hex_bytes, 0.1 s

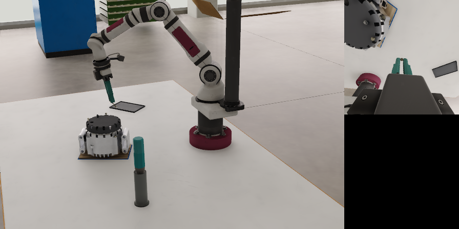R -262 634 1819, 16 98 7, -40 0 92, 8. Camera 1561, -1 36 93, 100 2 0

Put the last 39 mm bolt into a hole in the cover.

80B7287B18058B6875FFA
